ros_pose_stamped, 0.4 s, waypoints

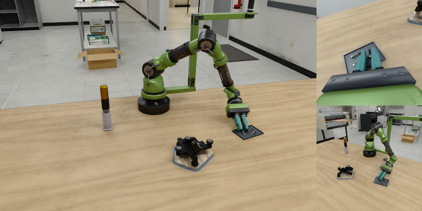R 332 331 781, 88 -12 -46, -14 -99 0, 17. Camera 1237 -277 1404, -87 21 -45, 24 97 0
pose: {position: {x: 0.3320, y: 0.3313, z: 0.7810}, orientation: {x: 0.854, y: -0.061, z: 0.516, w: 0.035}}
gripper: {position: 0.0168}

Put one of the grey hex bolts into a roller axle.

pose: {position: {x: 0.3322, y: 0.3315, z: 0.7811}, orientation: {x: 0.855, y: -0.061, z: 0.514, w: 0.035}}
gripper: {position: 0.0000}
